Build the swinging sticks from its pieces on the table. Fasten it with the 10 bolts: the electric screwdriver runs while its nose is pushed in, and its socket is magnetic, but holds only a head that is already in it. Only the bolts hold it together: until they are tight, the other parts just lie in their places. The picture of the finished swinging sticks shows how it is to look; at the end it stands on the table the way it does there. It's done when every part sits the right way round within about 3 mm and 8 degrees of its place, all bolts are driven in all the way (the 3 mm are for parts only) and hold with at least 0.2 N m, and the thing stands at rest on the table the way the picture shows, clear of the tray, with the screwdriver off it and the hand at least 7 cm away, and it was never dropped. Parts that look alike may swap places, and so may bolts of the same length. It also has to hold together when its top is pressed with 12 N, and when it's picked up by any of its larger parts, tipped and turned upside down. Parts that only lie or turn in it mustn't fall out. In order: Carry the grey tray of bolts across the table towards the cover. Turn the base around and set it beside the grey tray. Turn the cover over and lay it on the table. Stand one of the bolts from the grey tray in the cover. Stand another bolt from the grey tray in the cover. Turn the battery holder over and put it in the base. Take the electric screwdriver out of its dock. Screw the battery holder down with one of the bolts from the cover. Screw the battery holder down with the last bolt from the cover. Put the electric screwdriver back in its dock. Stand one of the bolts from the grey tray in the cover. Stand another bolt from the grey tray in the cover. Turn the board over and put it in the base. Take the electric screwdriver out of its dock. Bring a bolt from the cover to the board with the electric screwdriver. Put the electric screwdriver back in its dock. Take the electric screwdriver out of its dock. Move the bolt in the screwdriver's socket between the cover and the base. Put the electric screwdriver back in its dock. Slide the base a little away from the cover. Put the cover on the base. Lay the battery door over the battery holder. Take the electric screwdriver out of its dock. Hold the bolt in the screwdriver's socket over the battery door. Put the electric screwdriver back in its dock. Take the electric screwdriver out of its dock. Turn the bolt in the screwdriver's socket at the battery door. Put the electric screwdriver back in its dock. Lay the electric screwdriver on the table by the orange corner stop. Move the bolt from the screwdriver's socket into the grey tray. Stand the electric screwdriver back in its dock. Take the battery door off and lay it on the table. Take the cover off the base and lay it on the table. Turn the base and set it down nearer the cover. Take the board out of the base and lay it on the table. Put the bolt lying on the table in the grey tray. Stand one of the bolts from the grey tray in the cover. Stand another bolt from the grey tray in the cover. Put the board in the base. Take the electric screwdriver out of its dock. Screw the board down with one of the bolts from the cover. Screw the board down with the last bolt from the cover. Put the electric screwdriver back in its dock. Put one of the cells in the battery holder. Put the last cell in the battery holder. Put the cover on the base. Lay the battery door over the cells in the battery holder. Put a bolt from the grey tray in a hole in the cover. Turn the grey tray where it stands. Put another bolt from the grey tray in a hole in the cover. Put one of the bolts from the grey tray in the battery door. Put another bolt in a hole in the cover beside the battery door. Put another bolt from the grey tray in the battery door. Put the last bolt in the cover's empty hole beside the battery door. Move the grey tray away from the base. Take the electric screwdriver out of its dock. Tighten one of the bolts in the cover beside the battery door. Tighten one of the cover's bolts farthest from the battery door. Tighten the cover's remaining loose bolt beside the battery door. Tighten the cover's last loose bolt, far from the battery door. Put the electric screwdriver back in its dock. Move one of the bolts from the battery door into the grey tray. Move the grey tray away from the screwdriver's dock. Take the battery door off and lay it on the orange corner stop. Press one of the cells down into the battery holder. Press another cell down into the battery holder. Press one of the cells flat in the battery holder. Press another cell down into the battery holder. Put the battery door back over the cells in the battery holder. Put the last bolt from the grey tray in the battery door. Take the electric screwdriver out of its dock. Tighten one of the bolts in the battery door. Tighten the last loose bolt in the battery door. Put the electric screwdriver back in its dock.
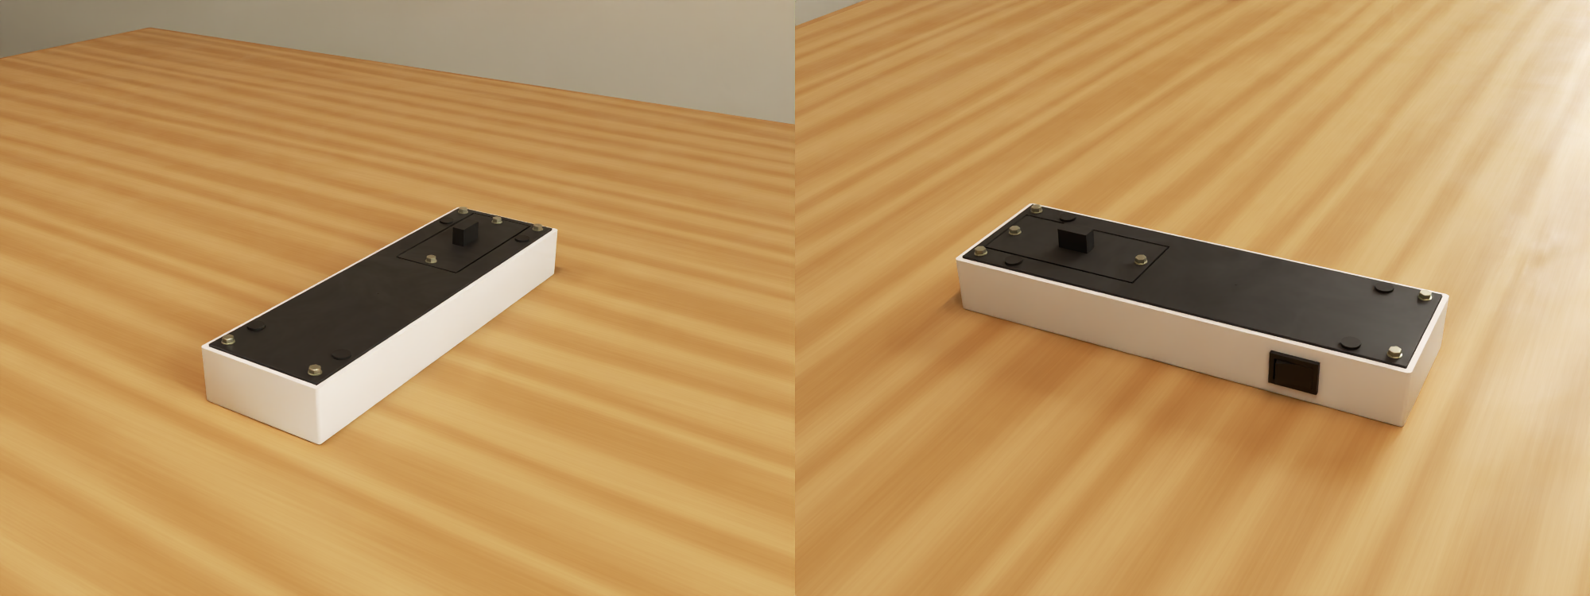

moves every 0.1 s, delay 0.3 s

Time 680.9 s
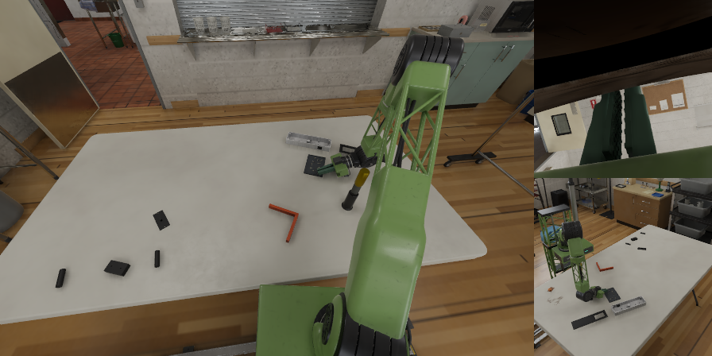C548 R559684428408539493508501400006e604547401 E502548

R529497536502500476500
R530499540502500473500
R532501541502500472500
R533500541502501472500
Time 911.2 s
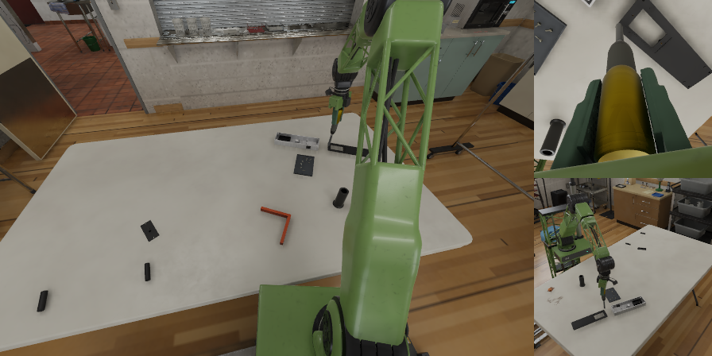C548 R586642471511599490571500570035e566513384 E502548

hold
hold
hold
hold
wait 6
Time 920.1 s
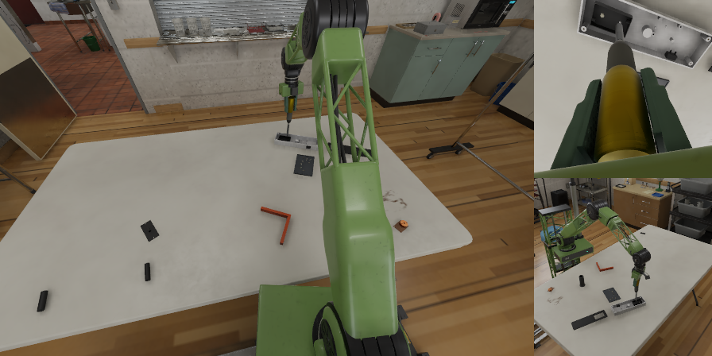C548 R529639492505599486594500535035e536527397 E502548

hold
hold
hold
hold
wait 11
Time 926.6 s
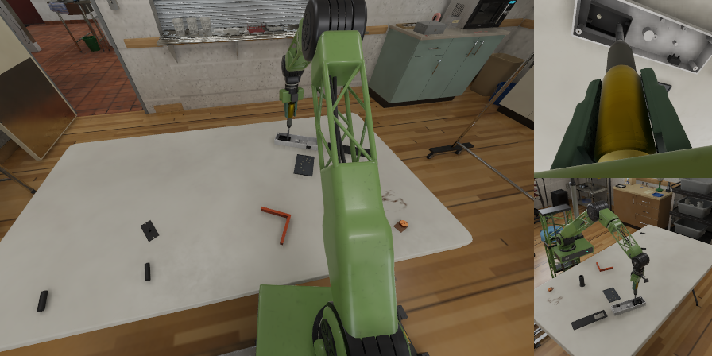C548 R530646491505599486594500535035e537529398 E502548

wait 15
R500502500
R500504500
R500504500
R500503500
R500502500
R500502500
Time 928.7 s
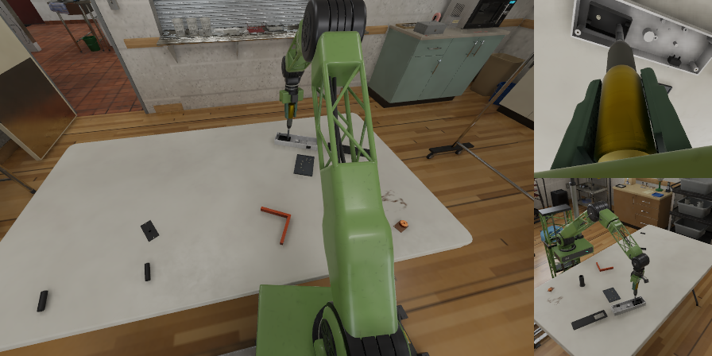C548 R530647491505599485594500535035e537529398 E502548

R500503500
R500504500
R500505500
R500505500
R500505499
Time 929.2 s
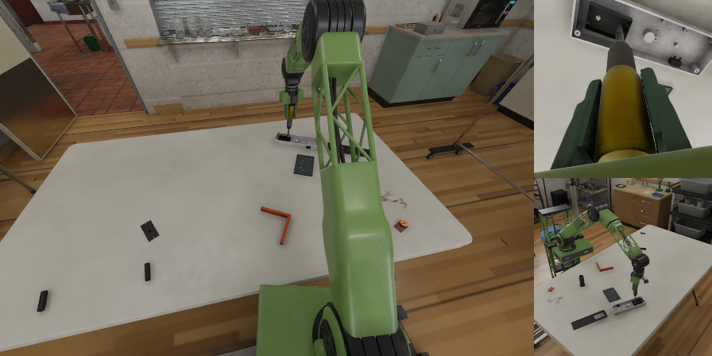C548 R530648491505599486594500535035e537530399 E502548

R500504499
hold
hold
hold
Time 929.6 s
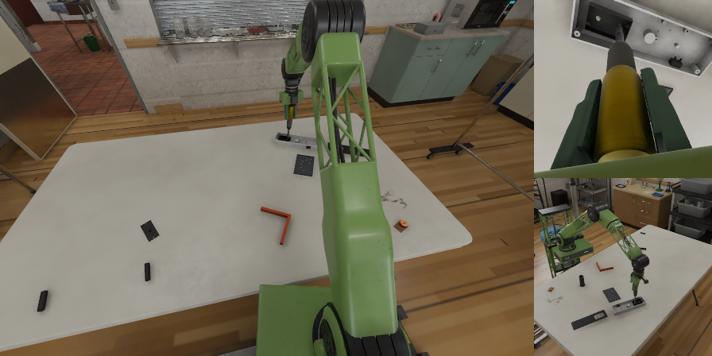C548 R530649491505599486594500535035e537530399 E502548

R500504501
hold
R500504500
R500504499
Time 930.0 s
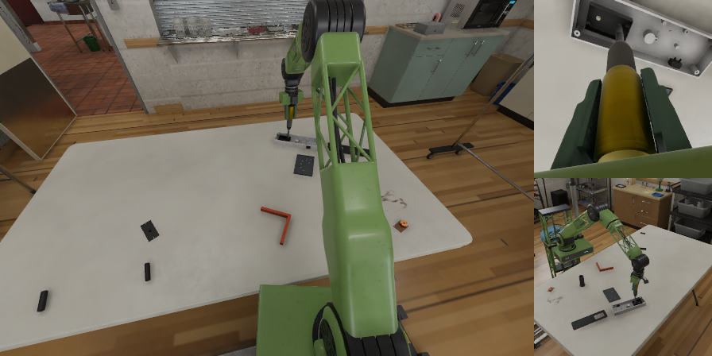C548 R530649491505599486594500535035e536530399 E502548

R500505500
hold
hold
hold
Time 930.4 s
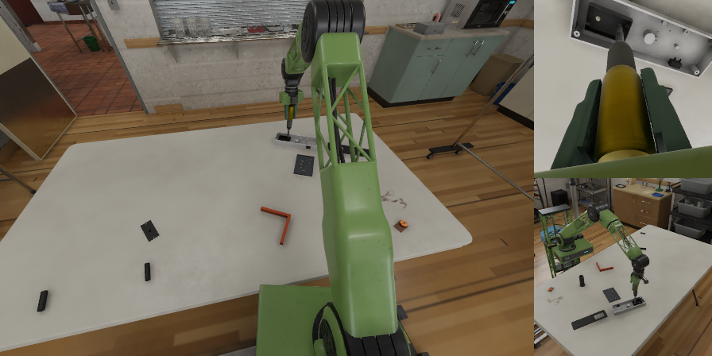C548 R530649491505599486594500535035e536530399 E502548

R500505499
hold
hold
hold
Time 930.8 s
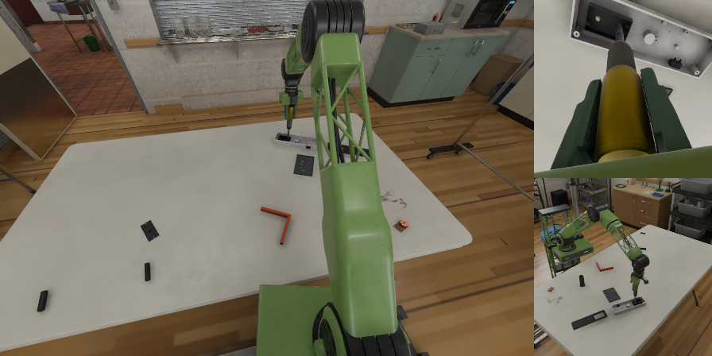C548 R530649492505599486594500535035e536530399 E502548

hold
hold
hold
R500504500
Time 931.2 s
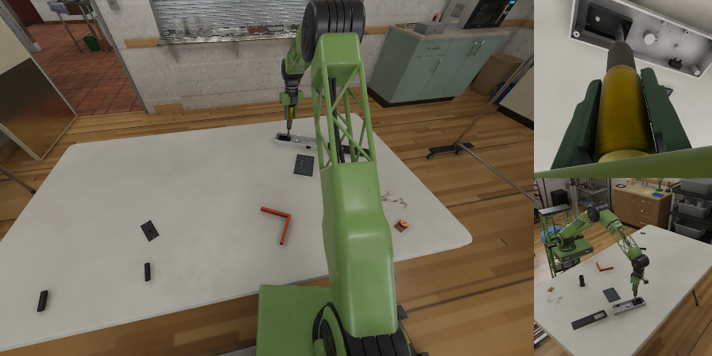C548 R530649491505599486594500535035e536530399 E502548

hold
R500505500
R500505500
R500506500
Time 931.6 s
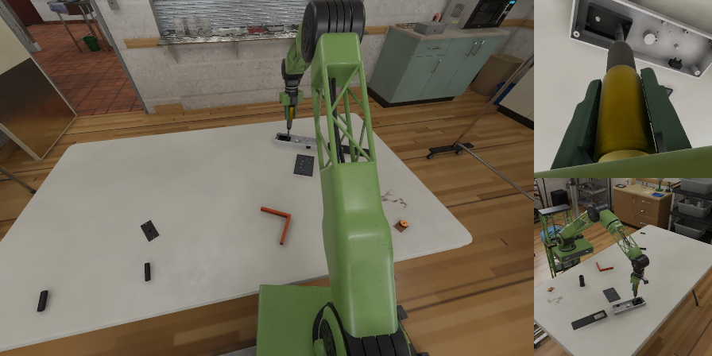C548 R530649491505599486594500535035e537530399 E502548

R499506500
hold
R500506500
hold
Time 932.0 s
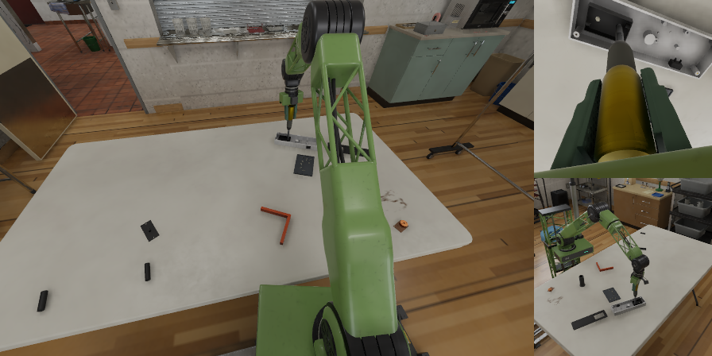C548 R530650492505599486594500535035e537530399 E502548

hold
hold
hold
hold
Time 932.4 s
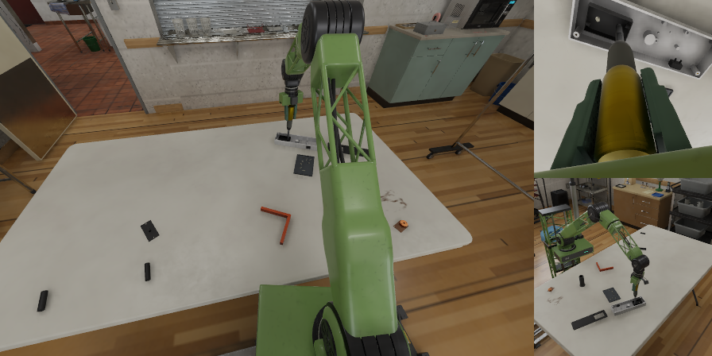C548 R530650492505599486594500535035e536531400 E502548

hold
hold
hold
hold
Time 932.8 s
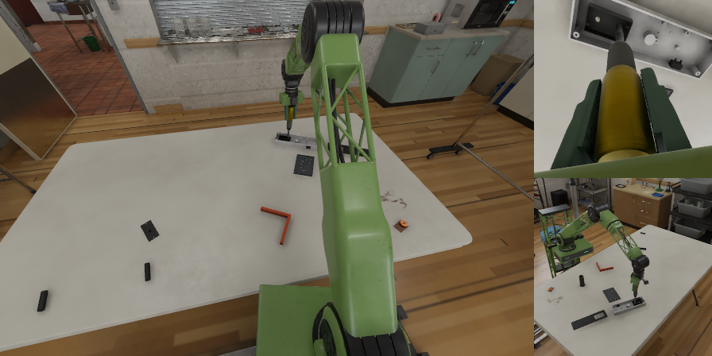C548 R530650492505599486594500535035e536531400 E502548

hold
hold
hold
hold
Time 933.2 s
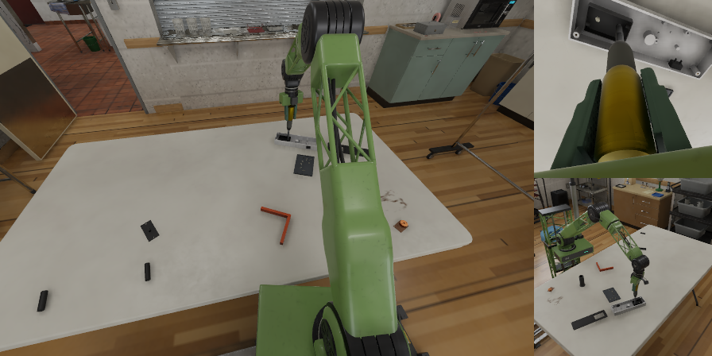C548 R530650492505599486594500535035e536531400 E502548

hold
R500505499
hold
hold
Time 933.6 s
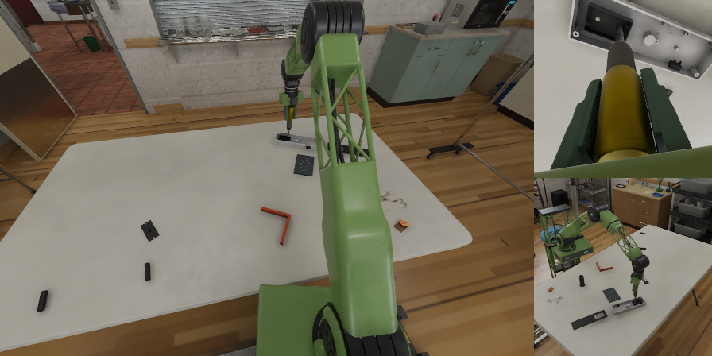C548 R530650492505599486593500536035e536531400 E502548

hold
hold
R500502500
R499497501
R498497501500500499500
